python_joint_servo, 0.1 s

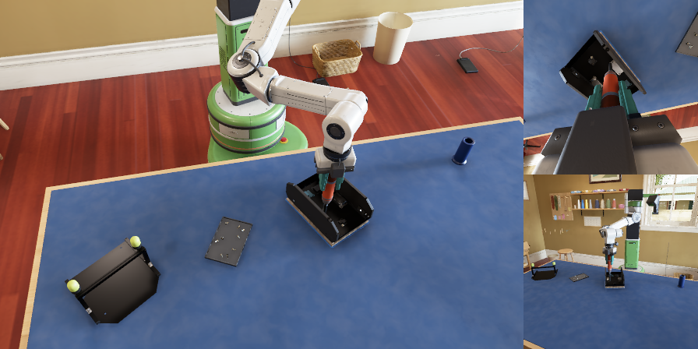R joints 56 70 -81 91 70 -100 53, 884 -183 937, -1 0 -100, -36 -93 1, 30. Torso joints 445. Base. Camera 1461 -676 1819, -59 29 -75, 45 90 0
arm.servo_j([0.978, 1.214, -1.405, 1.591, 1.216, -1.742, 0.924])
arm.gripper.move(0.030)
torso.move(0.445)
base.move(0.000, 0.000, 0.000)

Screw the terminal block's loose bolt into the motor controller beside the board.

arm.servo_j([0.975, 1.218, -1.403, 1.588, 1.219, -1.748, 0.924])
arm.gripper.move(0.000)
